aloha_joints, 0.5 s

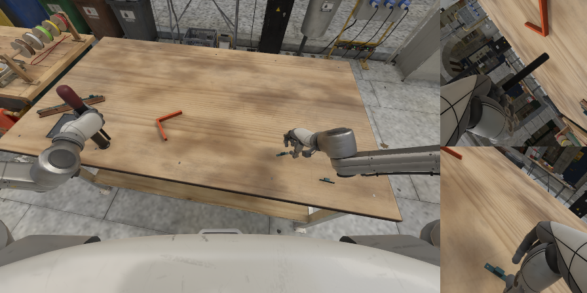R joints 49 76 -100 119 -3 -33 98, 504 -287 40, -2 8 -100, 96 28 0, 9, tips 17 32 122, 18 69 123, 7 47 80, -11 43 72. L joints 64 91 -122 129 -48 -76 49, 520 454 254, 70 71 -9, -70 71 12, 0, tips 24 -69 112, 22 -45 68, 6 -43 69, -11 -41 63. Torso joints 756. Base. Head 0 58. Camera 123 1 679, 53 0 -85, 0 -100 0
[1.111, 1.596, -2.137, 2.257, -0.832, -1.322, 0.848, 0.00, 0.024, -0.069, 0.112, 0.022, -0.045, 0.068, 0.006, -0.043, 0.069, -0.011, -0.041, 0.063, 0.861, 1.328, -1.754, 2.081, -0.047, -0.569, 1.717, 0.09, 0.017, 0.032, 0.122, 0.018, 0.069, 0.123, 0.007, 0.047, 0.080, -0.011, 0.043, 0.072, 0.756, 0.000, 0.000, 0.000, 0.000, 1.013]

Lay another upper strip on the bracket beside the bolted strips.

[1.113, 1.600, -2.137, 2.260, -0.831, -1.316, 0.851, 0.00, 0.024, -0.071, 0.111, 0.022, -0.045, 0.067, 0.005, -0.051, 0.065, -0.011, -0.042, 0.061, 0.882, 1.309, -1.783, 2.107, -0.051, -0.672, 1.678, 0.09, 0.017, 0.032, 0.122, 0.018, 0.069, 0.123, 0.007, 0.047, 0.080, -0.011, 0.043, 0.072, 0.756, 0.000, 0.000, 0.000, 0.000, 1.013]
